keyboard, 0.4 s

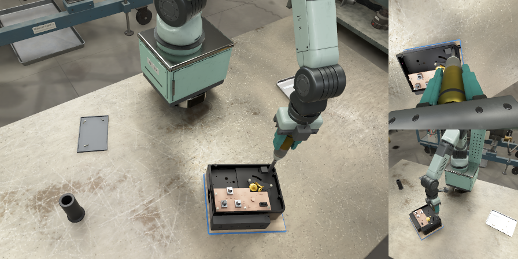R 286 608 429, 3 100 3, 100 -3 6, 34. Camera 829, 6 80 60, 100 -8 0

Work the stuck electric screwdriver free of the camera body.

> x10
